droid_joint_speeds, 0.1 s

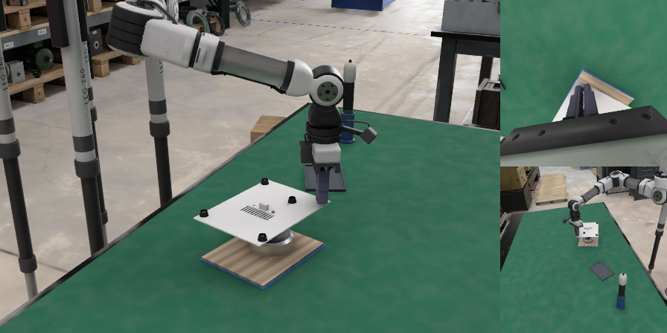R joints 65 96 -106 93 -85 73 -3, 750 -182 113, 1 0 -100, 51 -86 0, 4. Torso joints 686. Base. Camera 1153 -1236 670, -43 81 -40, 88 47 -1

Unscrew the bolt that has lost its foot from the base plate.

[0.02, -0.01, 0.02, 0.01, -0.01, 0.01, -0.66, 1.00, 0.000, 0.000, 0.000, 0.00]
